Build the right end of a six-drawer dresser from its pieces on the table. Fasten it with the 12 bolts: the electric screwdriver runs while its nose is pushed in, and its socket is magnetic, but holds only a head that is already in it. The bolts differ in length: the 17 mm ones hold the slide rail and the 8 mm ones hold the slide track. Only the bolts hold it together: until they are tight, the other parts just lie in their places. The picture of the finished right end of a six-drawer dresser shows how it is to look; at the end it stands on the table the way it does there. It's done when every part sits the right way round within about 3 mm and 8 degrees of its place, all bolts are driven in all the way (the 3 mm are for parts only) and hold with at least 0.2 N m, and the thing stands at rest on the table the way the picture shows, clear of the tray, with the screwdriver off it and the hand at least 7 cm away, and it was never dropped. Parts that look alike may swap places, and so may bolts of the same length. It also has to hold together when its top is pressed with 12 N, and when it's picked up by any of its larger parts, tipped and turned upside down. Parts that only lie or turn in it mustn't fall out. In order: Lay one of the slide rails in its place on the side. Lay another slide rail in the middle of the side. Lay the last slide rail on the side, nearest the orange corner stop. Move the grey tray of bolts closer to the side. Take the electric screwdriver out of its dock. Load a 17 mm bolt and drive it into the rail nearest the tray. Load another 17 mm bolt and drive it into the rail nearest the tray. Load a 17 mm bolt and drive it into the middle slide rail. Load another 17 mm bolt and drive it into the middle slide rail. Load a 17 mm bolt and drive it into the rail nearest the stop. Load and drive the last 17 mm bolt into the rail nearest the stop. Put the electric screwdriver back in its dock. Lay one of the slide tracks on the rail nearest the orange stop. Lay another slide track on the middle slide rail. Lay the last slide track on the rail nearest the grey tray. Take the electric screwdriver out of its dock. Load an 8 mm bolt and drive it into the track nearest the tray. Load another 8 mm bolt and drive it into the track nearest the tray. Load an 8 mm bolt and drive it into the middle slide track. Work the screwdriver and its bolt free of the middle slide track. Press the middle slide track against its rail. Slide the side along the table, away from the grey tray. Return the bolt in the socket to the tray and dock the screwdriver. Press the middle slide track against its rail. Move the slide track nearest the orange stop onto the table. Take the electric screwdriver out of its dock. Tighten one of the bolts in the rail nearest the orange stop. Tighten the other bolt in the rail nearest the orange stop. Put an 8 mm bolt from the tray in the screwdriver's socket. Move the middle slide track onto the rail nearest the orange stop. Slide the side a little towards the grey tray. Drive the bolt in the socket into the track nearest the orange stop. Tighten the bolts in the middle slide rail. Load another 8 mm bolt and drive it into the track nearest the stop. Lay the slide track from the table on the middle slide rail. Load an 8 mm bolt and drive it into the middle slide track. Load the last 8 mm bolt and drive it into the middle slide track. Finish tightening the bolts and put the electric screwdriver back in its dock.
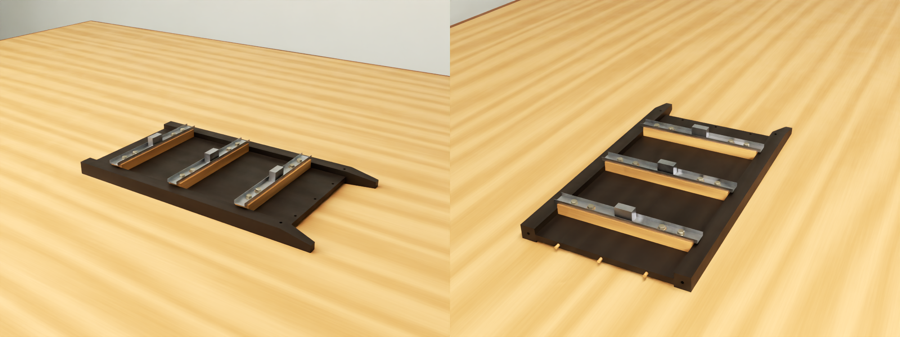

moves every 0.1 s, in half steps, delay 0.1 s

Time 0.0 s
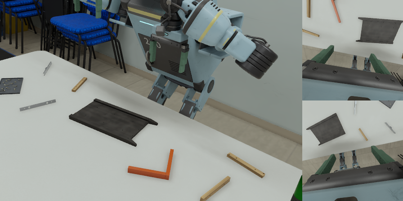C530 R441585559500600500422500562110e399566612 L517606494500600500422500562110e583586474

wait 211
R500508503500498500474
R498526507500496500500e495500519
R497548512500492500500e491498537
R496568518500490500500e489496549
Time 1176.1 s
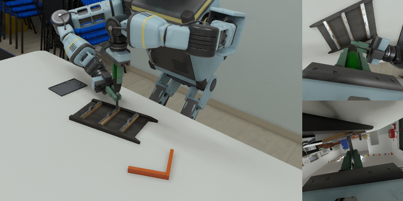C530 R475657523555521419583498556009e401615622 L474638524500600501448499585031e542579487

R519492498496484501500
R504496502497488502500
R488504504498484504500
R490504503498474504500
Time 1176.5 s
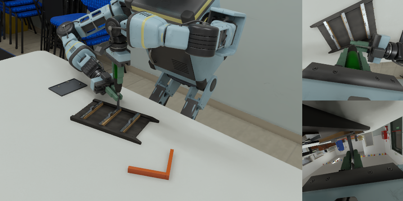C530 R476657523563522425577498564010e405631630 L474638524501600501448500585031e542579487

R497504502498466501500
R498502501497466500500
R500502503497466500500
R500502503497464502500
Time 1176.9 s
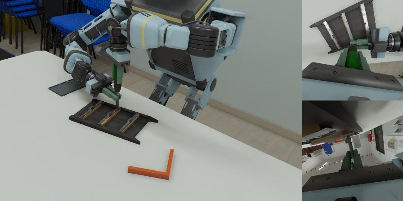C530 R476657523580520443558498581009e412643630 L474638524500600501448499585031e542579487

R500502503498464504500
R501502502498464504500
R501502502498464501500
R501500502498464501500
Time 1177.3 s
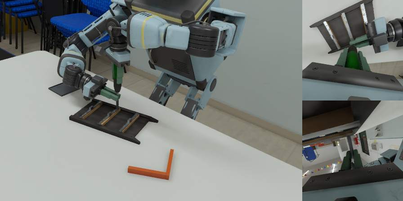C530 R476657524592520467534499594010e415643620 L474638524500600501448499585031e542579487

R501500502498466501500
R501502502497464502500
R501502502497464502500
R501502502497464502500
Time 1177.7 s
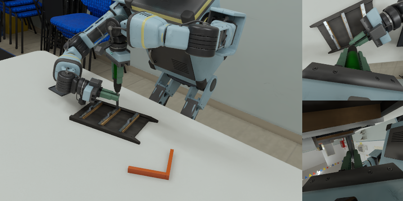C530 R476657524598520493508499600009e419640607 L474638524501600501448500585031e542579487

R501502502498464501500
R501500502498466501500
R501500502498476501500
R501500502497490500514
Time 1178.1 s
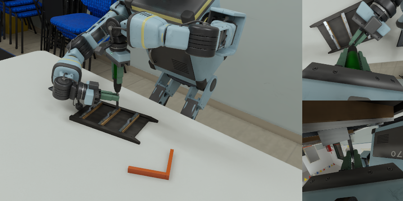C530 R476657525596520518482499598009e426635592 L474638524500600501448499585031e542579487

R501500502497498500510
hold
hold
hold
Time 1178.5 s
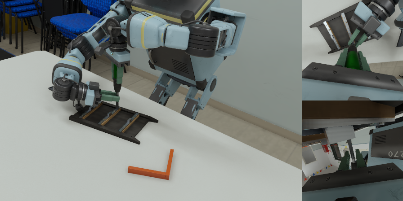C530 R476657525596520520480500598019e427635590 L474638524501600501448499585031e542579487

hold
hold
hold
hold
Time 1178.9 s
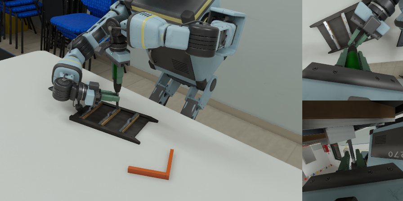C530 R476657525596520520480500598019e427635590 L474638524501600501448499585031e542579487

hold
hold
hold
hold
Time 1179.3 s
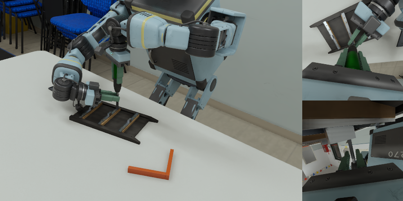C530 R476657525596520520480500598019e427635590 L474638524501600501448499585031e542579487

hold
hold
hold
hold
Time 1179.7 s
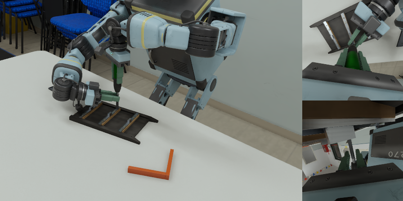C530 R476657525596520520480500598019e427635590 L474638524501600501448499585031e542579487

hold
hold
hold
hold
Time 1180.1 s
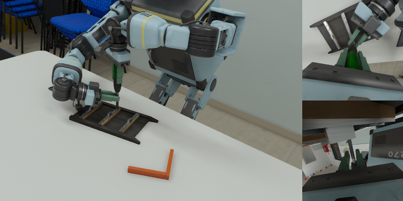C530 R476657525596520520480500598019e427635590 L474638524501600501448499585031e542579487

hold
hold
hold
hold
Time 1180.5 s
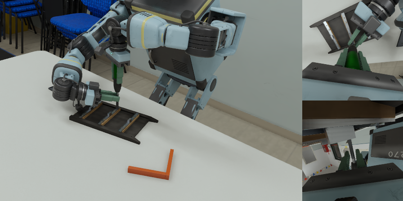C530 R476657525596520520480500598019e427635590 L474638524501600501448499585031e542579487

hold
hold
hold
hold
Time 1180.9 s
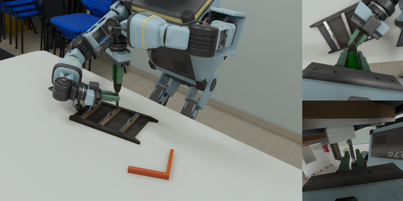C530 R476657525596520520480500598019e427635590 L474638524501600501448499585031e542579487

hold
hold
hold
hold
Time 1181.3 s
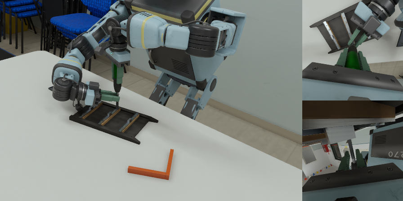C530 R476657525596520520480500598019e427635590 L474638524501600501448499585031e542579487

hold
R500500500500506500500
R500500497500520500500
R499500498500530500500
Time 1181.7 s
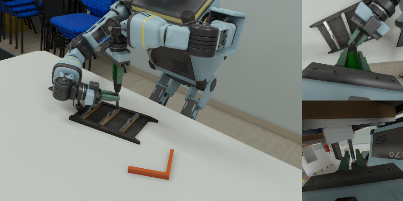C530 R476657525597520516483500599019e426635591 L474638524500600501448499585031e542579487

R499502498500536500500
R499502498500538500500
R499500498500536500500
R499500498500536500500
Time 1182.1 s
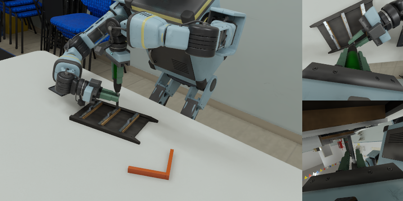C530 R476657524597521491510500600019e420640604 L474638524501600501448499585031e542579487

R500500497500536500500e477510564
R500500500500536500500
R500500500500536500500
R500500497499536498500
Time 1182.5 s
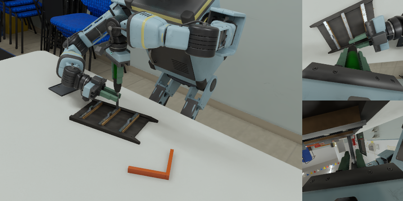C530 R476657524591521465536500593019e415643618 L474638524501600501448499585031e542579487

R500500497499536498500
R498500497500536500500
R496500498500538500500
R496500498500538500500
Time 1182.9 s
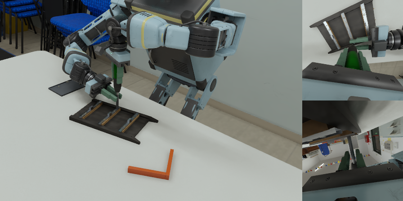C530 R476657523579521442559500580019e413644628 L474638524501600501448499585031e542579487

R499502498501536502500
R504496499499530498500e476466509
R511492501498520497500e511520517
R501500502499518498500e546568533
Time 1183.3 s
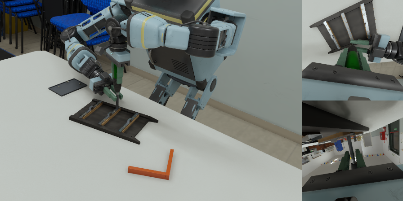C530 R476657523563521425577500564019e408638633 L474638524501600501448499585031e542579487

R492506499501518502500e552570533
R490504497501518502500
R495502497500514500500
hold
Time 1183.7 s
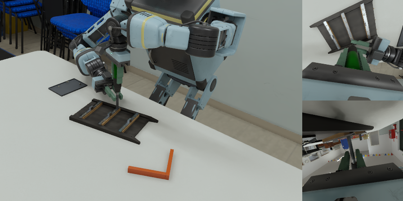C530 R475657523553521418584500554019e417651639 L474638524501600501448499585031e542579487

hold
R500500500500500500481
hold
hold
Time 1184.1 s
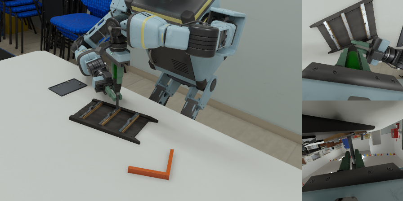C530 R475657523551521417585500552010e419653640 L474638524501600501448499585031e542579487

hold
hold
hold
hold
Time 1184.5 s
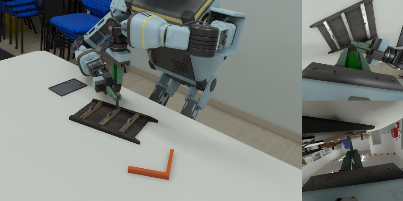C530 R475657523551521417585498552009e419653640 L474638524500600501448499585031e542579487

R503500500498494504500
R502500499498484504500e457450478
R500502500500478503500
R499502498501478504500
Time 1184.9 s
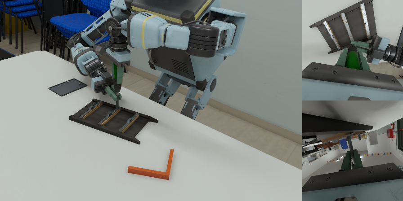C530 R476657523558520421581498559009e415648638 L474638524500600501448499585031e542579487

R500502500499472506500
R500502500498466504500
R500500500498464501500
R500500500498464501500
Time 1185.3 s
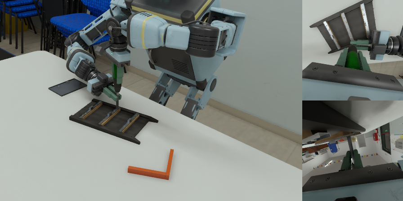C530 R476657523574521436566498575010e413645633 L474638524500600501448499585031e542579487

R500500500498464501500
R500498500497466502500
R501498502497466502500
R501498502497464502500
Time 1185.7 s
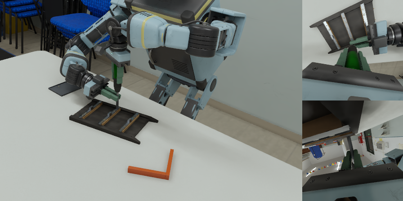C530 R476657524589520458543498590009e416646624 L474638524500600501448500585031e542579487

R501500502497464502500
R501500502498464501500
R503500500498464501500
R503500500497464502500
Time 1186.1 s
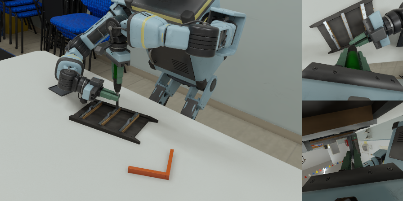C530 R476657524597520484517498599009e419644612 L474638524500600501448500585031e542579487

R502500503497466502500
R502500503497466500500
R502500503497464500500e527466433
R501498502498470501500
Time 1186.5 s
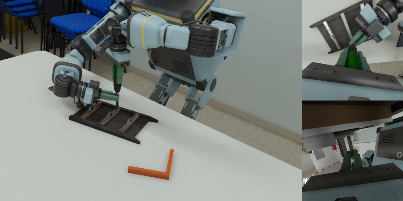C530 R476657524598520509491499600010e424639598 L474638524500600501448499585031e542579487

R501498502498484501500
R501498502497494500514
R501498502497498500510
hold
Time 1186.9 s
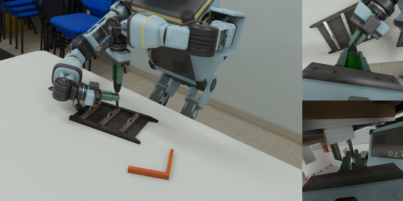C530 R476656525596520520479500598019e427635590 L474638524500600501448500585031e542579487

hold
hold
hold
hold
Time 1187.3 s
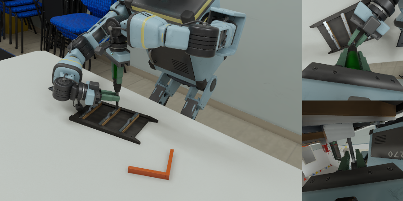C530 R476657525596520520479500598019e427635590 L474638523500600501448499585031e542579487

hold
hold
hold
hold
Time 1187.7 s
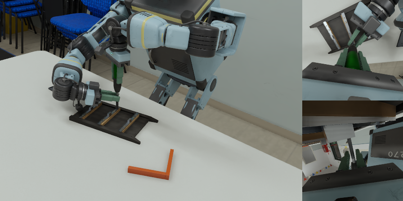C530 R476657525596520520479500598019e427635590 L474638524500600501448499585031e542579487

hold
hold
hold
hold
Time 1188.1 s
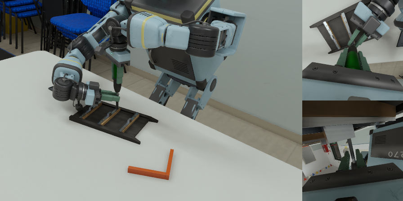C530 R476657525596520520479500598019e427635590 L474638524500600501448499585031e542579487

hold
hold
hold
hold
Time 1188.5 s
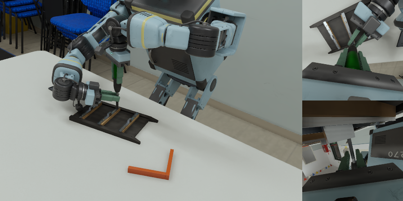C530 R476657525596520520480500598019e427635590 L474638524500600501448499585031e542579487

hold
hold
hold
R500500500500508500500
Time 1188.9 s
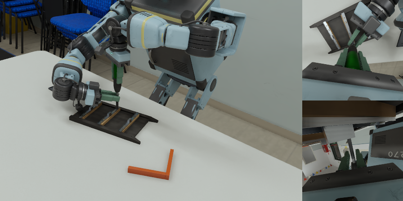C530 R476657525596520520480500598019e427635590 L474638524500600501448499585031e542579487

R502502499500524500500
R499502498500534500500
R499500498500536500500
R500498497500536500500
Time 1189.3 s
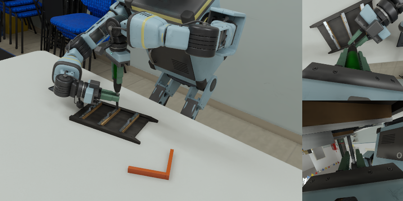C530 R476657524598521503497500600019e423638598 L474638524500600501448500585031e542579487

R500500497500536500500
R500500497500538500500
R499500498499538498500
R499500498499536498500
